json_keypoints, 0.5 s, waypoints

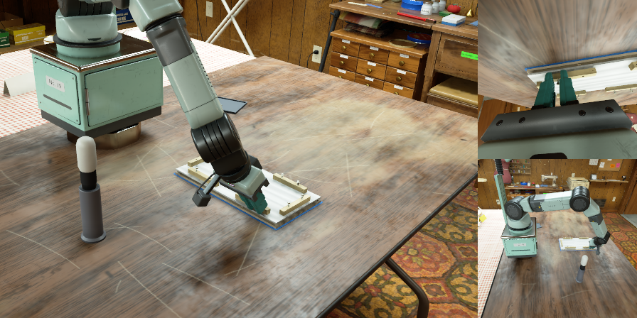R 547 -27 36, 4 54 -84, -100 4 -2, 14. Camera 1155 -823 655, -57 68 -46, 75 66 5
{"arm": {"points": [542.4, -91.8, 136.5, 563.7, -27.6, 35.9, 529.7, -26.2, 35.3]}}

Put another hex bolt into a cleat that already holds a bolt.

{"arm": {"points": [542.0, -91.7, 146.8, 563.3, -27.5, 46.3, 529.4, -26.1, 45.7]}}
